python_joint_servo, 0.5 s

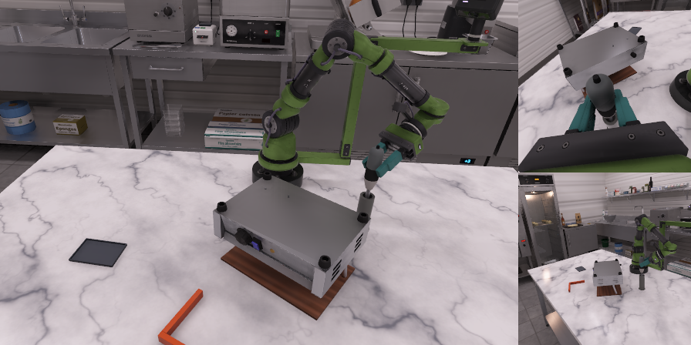R joints -46 27 35 105 -97 130 -76, 221 240 201, 49 -69 -53, -82 -57 0, 36. Camera 1017 -8 666, -85 -4 -53, -6 100 2
arm.servo_j([-0.803, 0.478, 0.607, 1.841, -1.693, 2.271, -1.320])
arm.gripper.move(0.036)

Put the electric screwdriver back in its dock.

arm.servo_j([-0.788, 0.551, 0.629, 1.860, -1.687, 2.220, -1.214])
arm.gripper.move(0.000)
